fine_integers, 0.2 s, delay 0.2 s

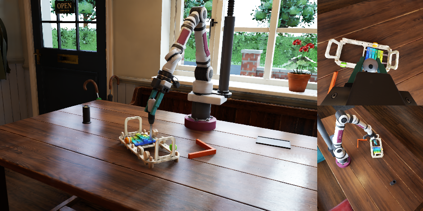R 410 -77 165, 39 -21 -90, -45 -89 1, 35. Camera 1375 488 471, -85 -46 -24, -49 87 3
41045,-7704,16549,28748,-6739,6699,3462

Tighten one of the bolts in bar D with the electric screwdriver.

41033,-7710,16115,28762,-6763,6657,87
